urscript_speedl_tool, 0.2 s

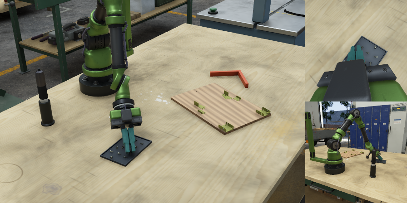R -83 720 1013, 15 69 -70, -98 0 -21, 6. Camera 1503, -1 48 88, 100 2 0

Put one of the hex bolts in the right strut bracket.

speedl(in_tool([0.040, 0.001, -0.027, 0.00, -0.35, 0.01]), a=5)
rq_move(255)
